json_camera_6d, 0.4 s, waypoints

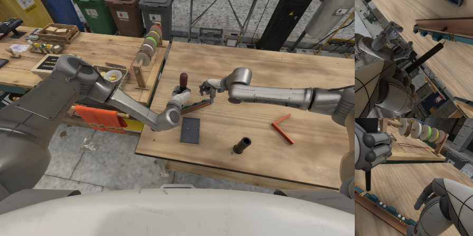R 150 -109 785, -21 62 76, -50 -73 46, 21, tips 15 25 122, 17 77 123, 7 47 80, -11 43 71. L -7 -165 724, -35 -76 54, -93 23 -29, 0, tips 24 -69 112, 22 -45 68, 6 -43 69, -11 -41 63. Base. Head 0 58. Camera 680, 0 -52 -85
{"right": {"position": [0.150, -0.109, 0.785], "rotation": [-0.840, 0.281, -0.465, -0.500, -0.734, 0.460], "gripper": 0.021, "thumb": [0.015, 0.025, 0.122], "index": [0.017, 0.077, 0.123], "middle": [0.007, 0.047, 0.080], "ring": [-0.011, 0.043, 0.071]}, "left": {"position": [-0.007, -0.165, 0.724], "rotation": [-0.094, 0.605, 0.790, -0.931, 0.229, -0.286], "gripper": 0.000, "thumb": [0.024, -0.069, 0.112], "index": [0.022, -0.045, 0.068], "middle": [0.006, -0.043, 0.069], "ring": [-0.011, -0.041, 0.063]}, "base": [0.000, 0.000, 0.000], "head": [0.000, 1.013]}

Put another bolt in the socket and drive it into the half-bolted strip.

{"right": {"position": [0.155, -0.108, 0.807], "rotation": [-0.886, 0.192, -0.421, -0.397, -0.784, 0.477], "gripper": 0.020, "thumb": [0.015, 0.025, 0.122], "index": [0.017, 0.076, 0.123], "middle": [0.007, 0.047, 0.080], "ring": [-0.011, 0.043, 0.071]}, "left": {"position": [-0.006, -0.163, 0.726], "rotation": [-0.090, 0.611, 0.786, -0.932, 0.227, -0.284], "gripper": 0.000, "thumb": [0.024, -0.071, 0.111], "index": [0.022, -0.044, 0.067], "middle": [0.006, -0.048, 0.068], "ring": [-0.011, -0.042, 0.061]}, "base": [0.000, 0.000, 0.000], "head": [0.000, 1.013]}
